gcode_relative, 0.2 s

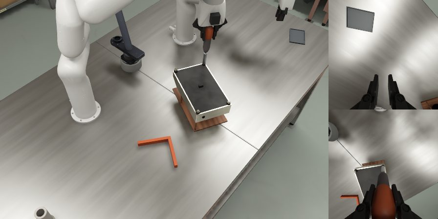R 324 135 283, 0 1 -100, 62 79 1, 34. L 430 559 200, 0 0 -100, 61 -79 0, 20. Camera 857 -725 1065, -41 46 -79, 74 67 0

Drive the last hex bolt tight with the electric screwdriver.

T1 G91 G1 X-1.0 Y-2.4 Z22.7 A0.0 B0.0 C0.0 S0.0
